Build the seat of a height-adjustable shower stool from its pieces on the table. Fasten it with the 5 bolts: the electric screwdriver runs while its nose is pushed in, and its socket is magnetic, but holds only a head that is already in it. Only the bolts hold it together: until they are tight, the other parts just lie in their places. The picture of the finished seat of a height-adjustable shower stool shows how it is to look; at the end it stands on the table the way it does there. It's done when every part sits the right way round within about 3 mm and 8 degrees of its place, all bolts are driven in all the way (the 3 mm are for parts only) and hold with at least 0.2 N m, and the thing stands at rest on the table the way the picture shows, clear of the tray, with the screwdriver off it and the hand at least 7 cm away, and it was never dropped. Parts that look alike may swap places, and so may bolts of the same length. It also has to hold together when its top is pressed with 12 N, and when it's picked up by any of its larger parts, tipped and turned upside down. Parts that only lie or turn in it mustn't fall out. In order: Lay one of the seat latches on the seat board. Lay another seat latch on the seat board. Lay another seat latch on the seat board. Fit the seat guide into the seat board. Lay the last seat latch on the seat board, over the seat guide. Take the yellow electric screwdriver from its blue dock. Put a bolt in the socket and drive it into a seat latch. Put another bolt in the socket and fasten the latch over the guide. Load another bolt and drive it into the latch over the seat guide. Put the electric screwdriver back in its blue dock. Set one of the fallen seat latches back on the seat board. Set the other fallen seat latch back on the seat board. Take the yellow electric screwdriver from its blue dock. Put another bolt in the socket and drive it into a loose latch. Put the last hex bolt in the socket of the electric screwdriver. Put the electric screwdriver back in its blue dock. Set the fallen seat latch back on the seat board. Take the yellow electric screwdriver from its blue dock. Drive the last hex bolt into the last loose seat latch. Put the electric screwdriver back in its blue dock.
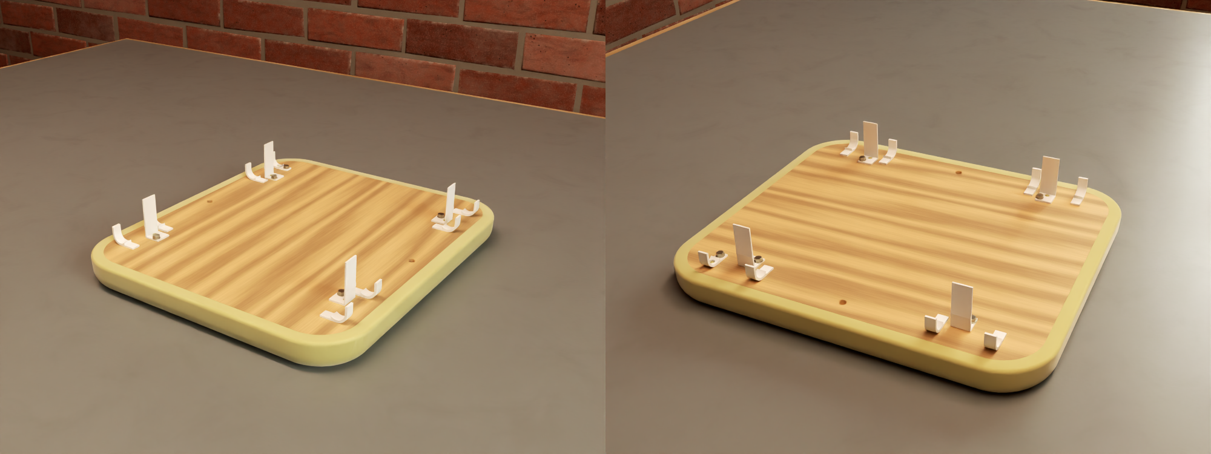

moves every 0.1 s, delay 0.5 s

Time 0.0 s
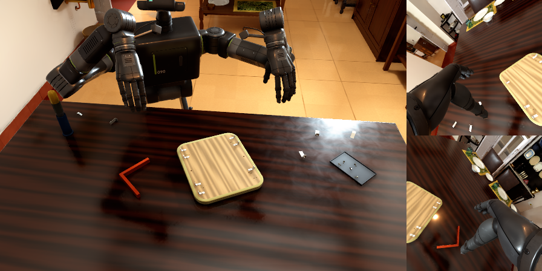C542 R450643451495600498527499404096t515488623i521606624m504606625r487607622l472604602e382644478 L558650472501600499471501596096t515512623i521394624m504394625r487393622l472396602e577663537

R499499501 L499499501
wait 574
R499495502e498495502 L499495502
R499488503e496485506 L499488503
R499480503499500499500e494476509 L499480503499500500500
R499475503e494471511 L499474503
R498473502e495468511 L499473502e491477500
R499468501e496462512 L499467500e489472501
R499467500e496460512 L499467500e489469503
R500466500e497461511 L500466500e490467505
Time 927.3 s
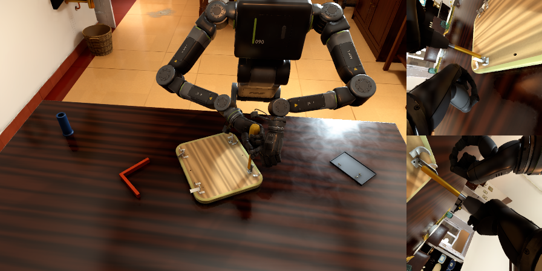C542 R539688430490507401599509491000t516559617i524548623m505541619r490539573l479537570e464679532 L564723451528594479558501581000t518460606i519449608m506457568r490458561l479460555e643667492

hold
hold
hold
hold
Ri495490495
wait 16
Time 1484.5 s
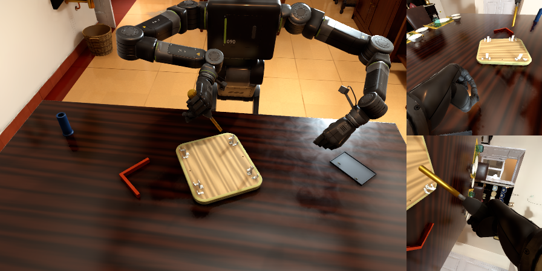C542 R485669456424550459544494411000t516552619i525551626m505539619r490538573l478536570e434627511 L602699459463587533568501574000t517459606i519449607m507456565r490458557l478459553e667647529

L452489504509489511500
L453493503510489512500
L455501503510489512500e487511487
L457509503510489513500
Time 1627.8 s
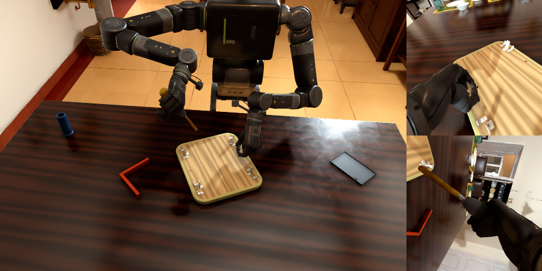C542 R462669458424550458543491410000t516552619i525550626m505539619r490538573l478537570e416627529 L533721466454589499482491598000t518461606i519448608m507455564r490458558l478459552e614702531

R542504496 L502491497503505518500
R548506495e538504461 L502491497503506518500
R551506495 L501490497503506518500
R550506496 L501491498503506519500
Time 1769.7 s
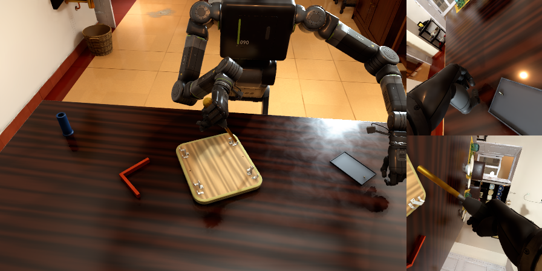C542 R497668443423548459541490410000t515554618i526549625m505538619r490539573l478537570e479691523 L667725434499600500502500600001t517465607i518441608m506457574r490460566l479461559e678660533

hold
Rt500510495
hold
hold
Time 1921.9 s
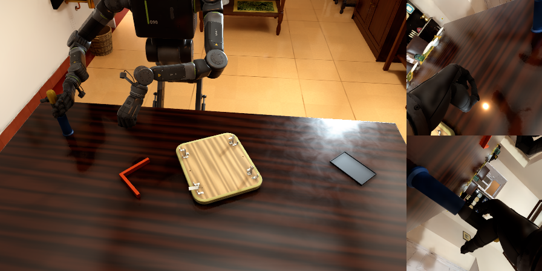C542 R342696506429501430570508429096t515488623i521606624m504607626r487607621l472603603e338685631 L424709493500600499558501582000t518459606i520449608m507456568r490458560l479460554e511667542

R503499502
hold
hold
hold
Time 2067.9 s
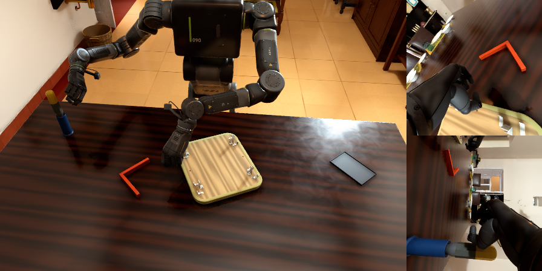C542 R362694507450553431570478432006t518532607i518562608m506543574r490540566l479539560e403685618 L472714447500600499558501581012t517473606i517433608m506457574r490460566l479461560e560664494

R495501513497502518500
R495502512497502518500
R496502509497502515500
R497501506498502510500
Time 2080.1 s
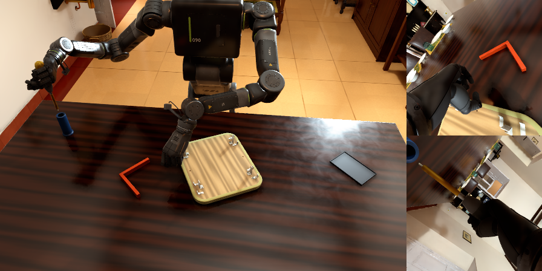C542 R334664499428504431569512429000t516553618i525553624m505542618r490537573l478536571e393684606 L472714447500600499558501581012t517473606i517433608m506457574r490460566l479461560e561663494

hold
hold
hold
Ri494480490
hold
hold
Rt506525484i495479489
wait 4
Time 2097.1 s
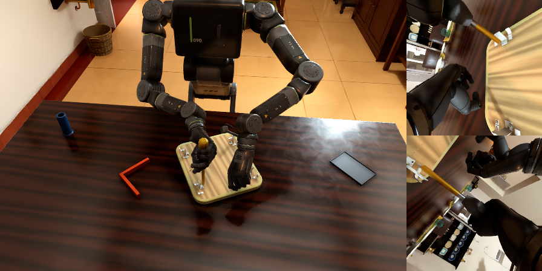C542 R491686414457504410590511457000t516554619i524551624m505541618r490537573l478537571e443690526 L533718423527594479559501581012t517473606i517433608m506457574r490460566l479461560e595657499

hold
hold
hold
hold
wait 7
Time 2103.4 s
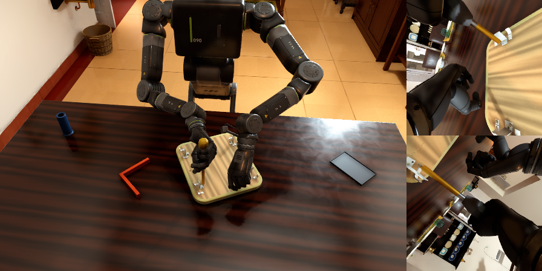C542 R491686414457504410590511457000t516554619i524551624m505541618r490537573l478537570e443690526 L533718423527594479559501581012t517473606i517433608m506457574r490460566l479461560e595657499

hold
hold
hold
hold
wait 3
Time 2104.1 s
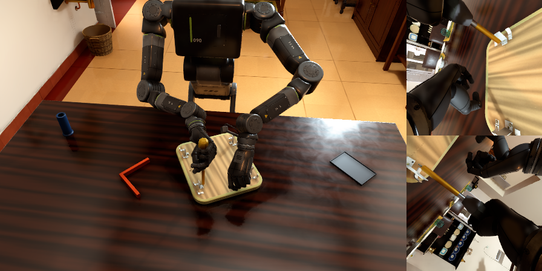C542 R491686414457504410590511457000t516554619i524551624m505541618r490537572l478537570e443690526 L533718423527594479559501581012t517473606i517433608m506457574r490460566l479461560e595657499

hold
hold
hold
hold
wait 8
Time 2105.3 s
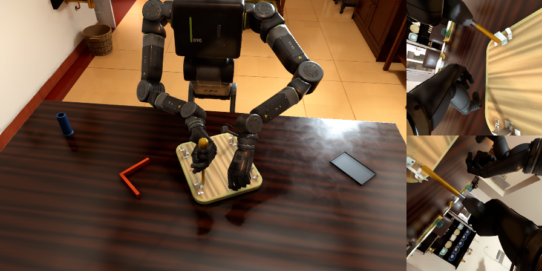C542 R491686414457504410590511457000t516554619i524551624m505541618r490537572l478537570e443690526 L533718423527594479559501581012t517473606i517433608m506457574r490460566l479461560e595657499

hold
hold
hold
hold
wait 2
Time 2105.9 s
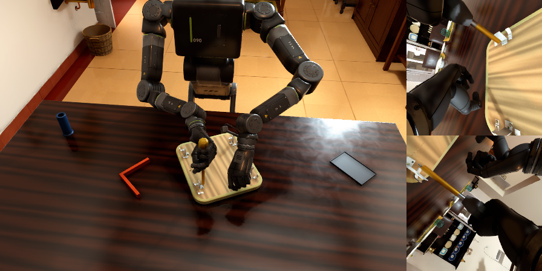C542 R491686414457504410590511457000t516554619i524551624m505541618r490537572l478537570e443690526 L533718423527594479559501581012t517473606i517433608m506457574r490460566l479461560e595657499

hold
hold
hold
hold
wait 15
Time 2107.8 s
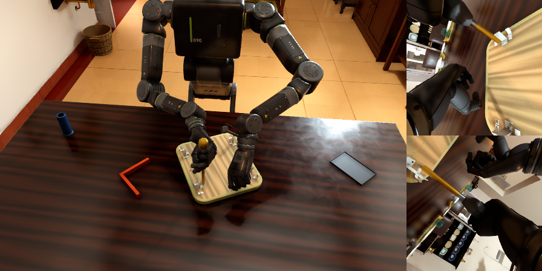C542 R491686414457504410590511457000t516554619i524551624m505541618r490537572l478537570e443690526 L533718423527594479559501581012t517473606i517433608m506457574r490460566l479461560e595657499

hold
hold
hold
hold
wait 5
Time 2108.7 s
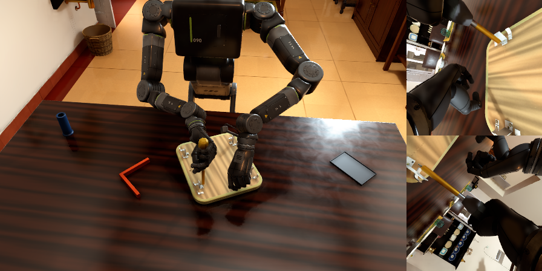C542 R491686414457504410590511457000t516554619i524551624m505541618r490537572l478537570e443690526 L533718423527594479559501581012t517473606i517433608m506457574r490460566l479461560e595657499

hold
hold
hold
hold
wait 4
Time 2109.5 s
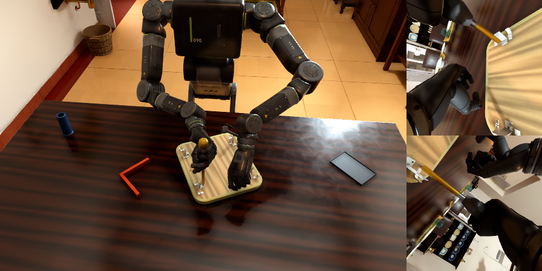C542 R491686414457504410590511457000t516554619i524551624m505541618r490537572l478537570e443690526 L533718423527594479559501581012t517473606i517433608m506457574r490460566l479461560e595657499

hold
hold
hold
hold
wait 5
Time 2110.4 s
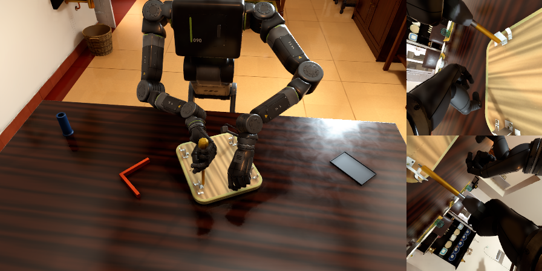C542 R491686414457504410590511457000t516554619i524551624m505541618r490537572l478537570e443690526 L533718423527594479559501581012t517473606i517433608m506457574r490460566l479461560e595657499

hold
hold
hold
R498500501
R497503501
R496504501
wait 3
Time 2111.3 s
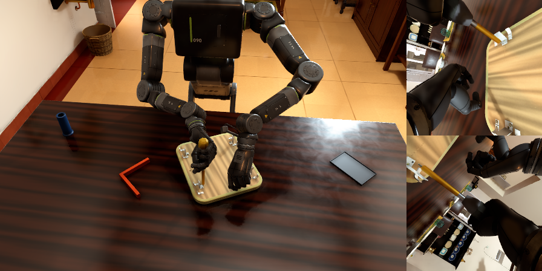C542 R491686414457504410590511457000t516554619i524551624m505541618r490537572l478537570e443690526 L533718423527594479559501581012t517473606i517433608m506457574r490460566l479461560e595657499

hold
hold
hold
hold
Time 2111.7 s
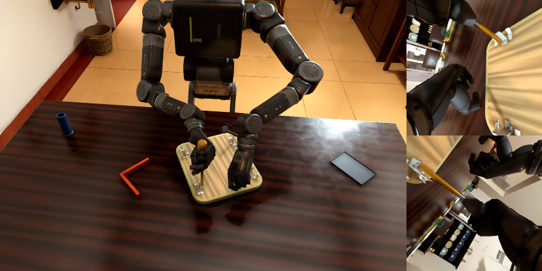C542 R490688414457504410590511457000t516554619i524551624m505541618r490537572l478537570e442691526 L533718423527594479559501581012t517473606i517433608m506457574r490460566l479461560e595657499

hold
hold
hold
hold
hold
hold
hold
hold
hold
hold
hold
hold
hold
hold
hold
hold
hold
hold
hold
hold
hold
hold
hold
hold
hold
hold
hold
hold
hold
Ri493477487
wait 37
Ri493476486
hold
hold
hold
hold
hold
hold
hold
hold
R499498501
R499498500
R499499500
hold
R500500502
hold
R499500501
hold
hold
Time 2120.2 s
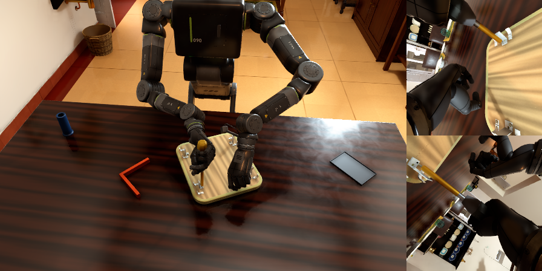C542 R490688413457504410590511457000t516554619i524551624m505541618r490537572l478537570e442691526 L533718423527594479559501581012t517473606i517433608m506457574r490460566l479461560e595657499

R499499502
hold
R499499501
hold
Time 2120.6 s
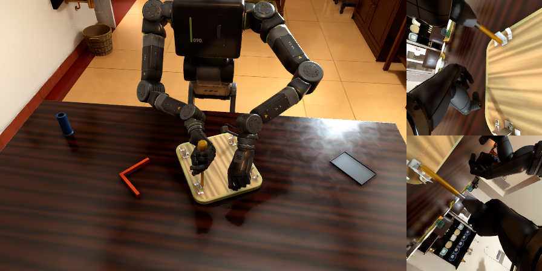C542 R491689414457504410590511457000t516554619i524551624m505541618r490537572l478537570e443691526 L533718423527594479559501581012t517473606i517433608m506457574r490460566l479461560e595657499

hold
hold
hold
hold
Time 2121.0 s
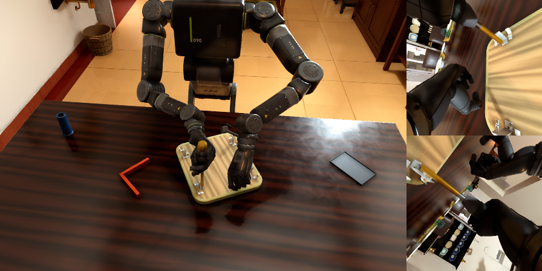C542 R490689414457504410590511457000t516554619i524551624m505541618r490537572l478537570e442691527 L533718423527594479559501581012t517473606i517433608m506457574r490460566l479461560e595657499

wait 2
R499499502
hold
R499499501
R500499501
R500499501
hold
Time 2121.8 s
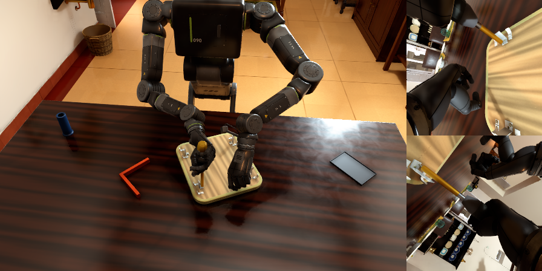C542 R490689413457504410590511457000t516554619i524551624m505541618r490537572l478537570e443691526 L533718423527594479559501581012t517473606i517433608m506457574r490460566l479461560e595657499

R499499501
hold
R499499501
hold
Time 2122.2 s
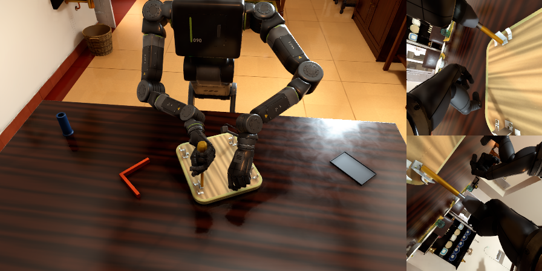C542 R490690414457504410590511457000t516554619i524551624m505541618r490537572l478537570e443691527 L533718423527594479559501581012t517473606i517433608m506457574r490460566l479461560e595657499

hold
hold
hold
hold
hold
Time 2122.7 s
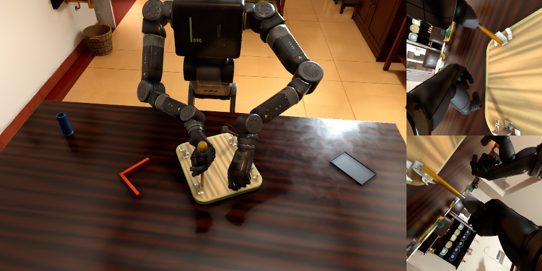C542 R491690413457504410590511457000t516554619i524551624m505541618r490537572l478537570e443691527 L533718423527594479559501581012t517473606i517433608m506457574r490460566l479461560e595657499

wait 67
R499499502
hold
R499499502
hold
R499500502
R500500503
hold
R500500504
hold
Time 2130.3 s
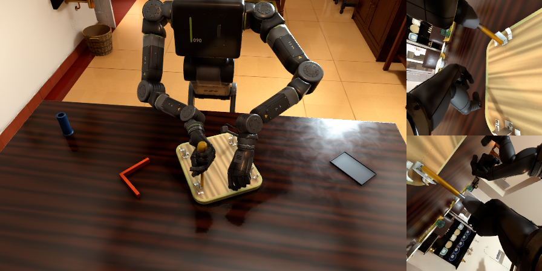C542 R490690414457504410590511457000t516554619i524551624m505541618r490537572l478537570e443691527 L533718423527594479559501581012t517473606i517433608m506457574r490460566l479461560e595657499

R500499503
R500499501
R499499500
R499498500
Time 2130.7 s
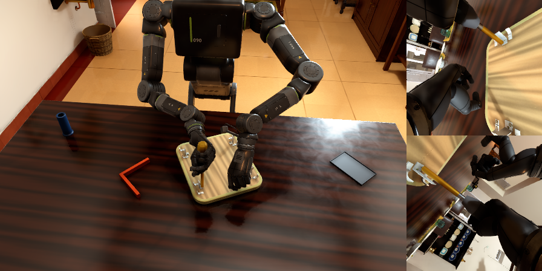C542 R491690414457504410590511457000t516554619i524551624m505541618r490537572l478537570e443692527 L533718423527594479559501581012t517473606i517433608m506457574r490460566l479461560e595657499

R498498499
R498498499
R498498498
hold
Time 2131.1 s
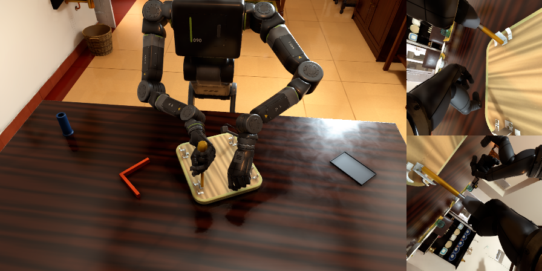C542 R491690414457504410590511457000t516554619i524551624m505541618r490537572l478537570e443692527 L533718423527594479559501581012t517473606i517433608m506457574r490460566l479461560e595657499

hold
R499497501
R499497502
R500498503
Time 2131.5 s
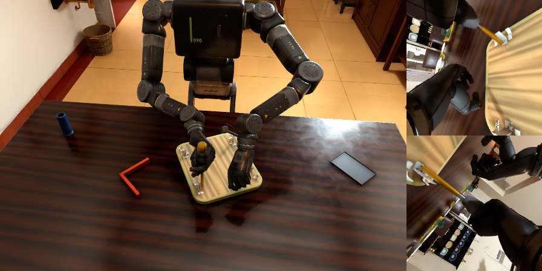C542 R490690413457505410590511457000t516554619i524551624m505541618r490537572l478537570e443691527 L533718423527594479559501581012t517473606i517433608m506457574r490460566l479461560e595657499

R500498503
hold
hold
hold
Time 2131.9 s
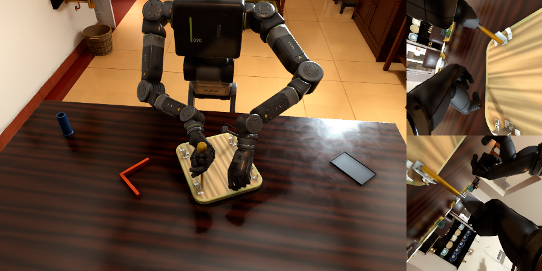C542 R490690413457505410590511457000t516554619i524551624m505541618r490537572l478537570e443691526 L533718423527594479559501581012t517473606i517433608m506457574r490460566l479461560e595657499

hold
R499499502
Re504502502
hold
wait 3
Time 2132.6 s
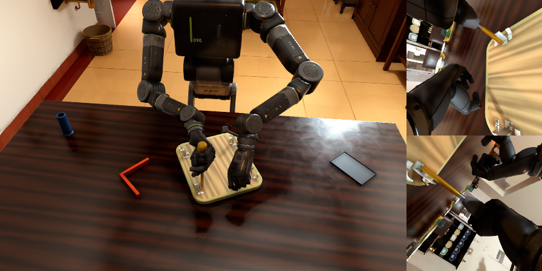C542 R490690414457504410590511457000t516554619i524551624m505541618r490537572l478537570e443691527 L533718423527594479559501581012t517473606i517433608m506457574r490460566l479461560e595657499

hold
hold
hold
hold
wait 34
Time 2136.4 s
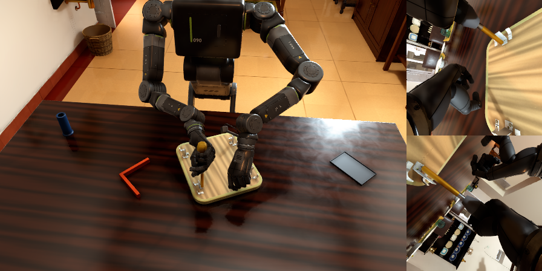C542 R490690414457504410590511457000t516554619i524551624m505541618r490537572l478537570e444692528 L533718423527594479559501581012t517473606i517433608m506457574r490460566l479461560e595657499

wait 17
R500501501
R500503501
R499504501
R499504501501500500500
R499504500
R499505501
hold
R499504502
R499505501
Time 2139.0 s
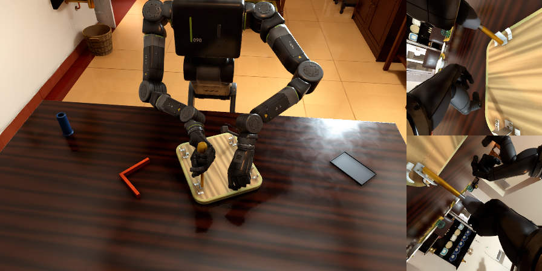C542 R490691414457505410590511457000t516554619i524551624m505541618r490537572l478537570e444692528 L533718423527594479559501581012t517473606i517433608m506457574r490460566l479461560e595657499

hold
hold
R499505502
hold
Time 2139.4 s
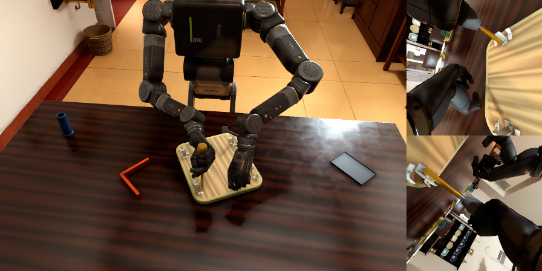C542 R490692413457505410590511458000t516554619i524551624m505541618r490537572l478537570e444692528 L533718423527594479559501581012t517473606i517433608m506457574r490460566l479461560e595657499

R499505502
hold
R498506501
hold
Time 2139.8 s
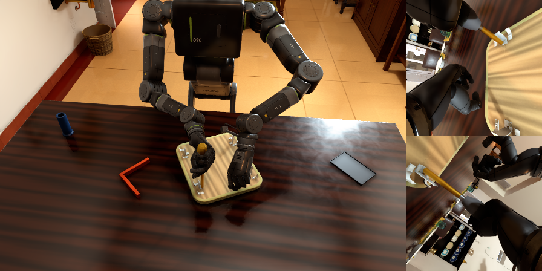C542 R490692413457506410590511458000t516554619i524551624m505541618r490537572l478537570e444692527 L533718423527594479559501581012t517473606i517433608m506457574r490460566l479461560e595657499

hold
R499505502
hold
hold
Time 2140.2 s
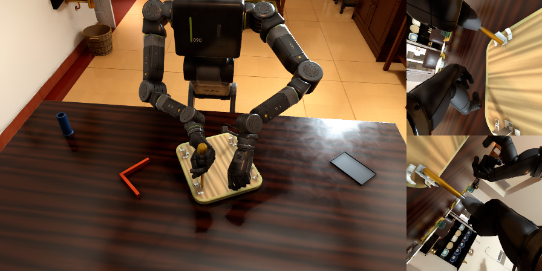C542 R491692413457506410590511458000t516554619i524551624m505541618r490537572l478537570e444692527 L533718423527594479559501581012t517473606i517433608m506457574r490460566l479461560e594657499

hold
hold
hold
hold
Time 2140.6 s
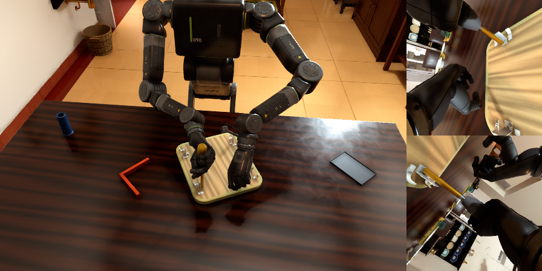C542 R490692413457506410590511458000t516554619i524551624m505541618r490537572l478537570e444692527 L533718423527594479559501581012t517473606i517433608m506457574r490460566l479461560e594657499

hold
R499505503
hold
R499505503
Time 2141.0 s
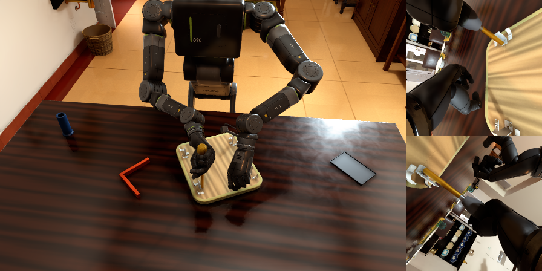C542 R490692413457506410590511458000t516554619i524551624m505541618r490537572l478537570e444692527 L533718423527594479559501581012t517473606i517433608m506457574r490460566l479461560e594657499

hold
R499506502
hold
hold
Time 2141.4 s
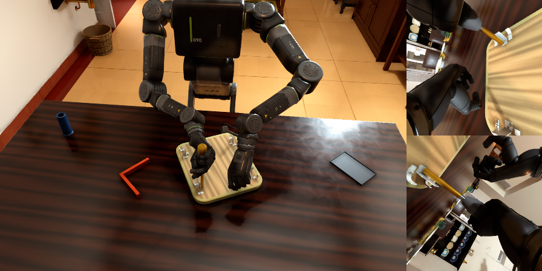C542 R491692413457506410590511458000t516554619i524551624m505541618r490537572l478537570e444692527 L533718423527594479559501581012t517473606i517433608m506457574r490460566l479461560e594657499

hold
hold
hold
hold
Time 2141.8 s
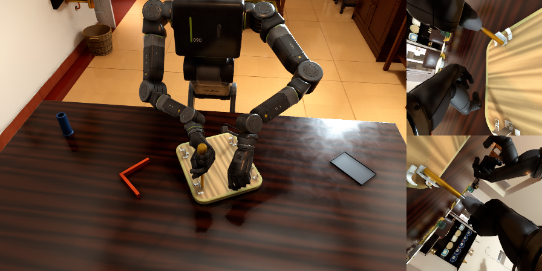C542 R491692413457506410590511458000t516554619i524551624m505541618r490537572l478537570e444692528 L533718423527594479559501581012t517473606i517433608m506457574r490460566l479461560e594657499

hold
hold
hold
hold
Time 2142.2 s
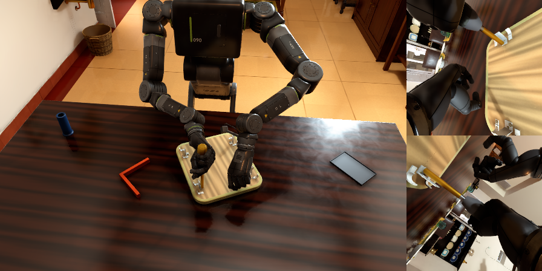C542 R491693413457506410590511458000t516554619i524551624m505541618r490538573l478537571e444692528 L533718423527594479559501581012t517473606i517433608m506457574r490460566l479461560e594657499

R499506502
hold
hold
hold
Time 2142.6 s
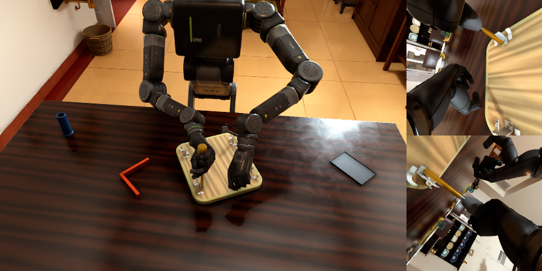C542 R491693413457506410590511458000t516554619i524551624m505541618r490537573l478537571e444692528 L533718423527594479559501581012t517473606i517433608m506457574r490460566l479461560e594657499

hold
hold
hold
hold
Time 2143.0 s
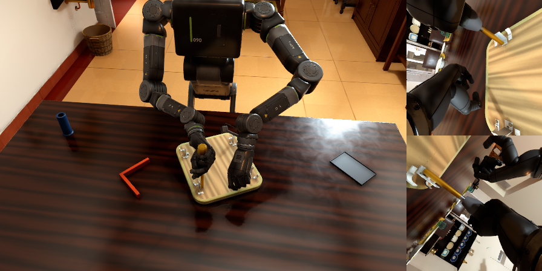C542 R491693413457506410590511458000t516554619i524551624m505541618r490537573l478537571e444692528 L533718423527594479559501581012t517473606i517433608m506457574r490460566l479461560e594657499

hold
Re507507507
R499504502
R499501503
